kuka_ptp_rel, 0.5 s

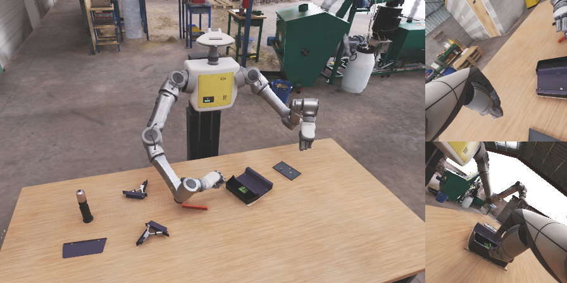R joints 52 41 -69 55 -30 80 68, 601 -117 869, -20 54 -82, -27 77 58, 7, tips 16 34 135, 17 67 135, 7 48 80, -11 43 71. L joints 30 40 -1 121 52 -100 11, 613 325 1017, 0 0 -100, -90 43 0, 0, tips 19 -45 122, 20 -54 123, 7 -48 70, -11 -46 62. Torso joints 730. Base. Camera 1576 -504 1892, -77 27 -58, 30 95 4

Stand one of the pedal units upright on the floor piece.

R: PTP_REL {A1 0.06, A2 -0.05, A3 -0.03, A4 0.11, A5 -0.07, A6 -0.17, A7 0.15}
R: GRIP(7.0)
L: PTP_REL {A1 -0.14, A2 0.06, A3 0.19, A4 -0.11, A5 0.13, A6 0.13, A7 -0.19}
SET_base({forward -2.4, left -150.1, turn_left -0.11})
